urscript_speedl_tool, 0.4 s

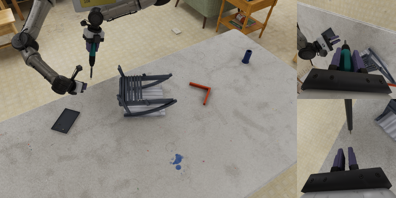R -384 938 879, 33 71 62, 90 -3 -44, 13. L -315 767 990, -28 93 -21, 80 35 49, 30. Base. Camera 1064, -2 77 64, 100 2 0

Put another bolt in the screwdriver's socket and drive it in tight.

speedl(in_tool([-0.117, -0.022, -0.079, 0.33, -0.42, -0.94]), a=5) # right
rq_move(228) # right
speedl(in_tool([-0.154, 0.017, -0.052, -0.15, -0.01, -0.58]), a=5) # left
rq_move(254) # left
set_base([0.000, 0.000, 0.000])
